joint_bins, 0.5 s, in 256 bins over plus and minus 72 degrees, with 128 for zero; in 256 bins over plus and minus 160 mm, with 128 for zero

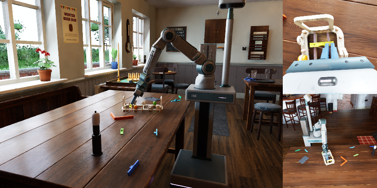R joints 60 47 -11 113 -36 -7 -135, 257 -526 51, 13 -43 -89, -96 -28 0, 6. Torso joints 538. Base. Camera 1773 89 444, -92 -33 -19, -34 94 0

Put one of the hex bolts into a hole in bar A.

127 129 128 128 128 128 128 27 128 128 128 128
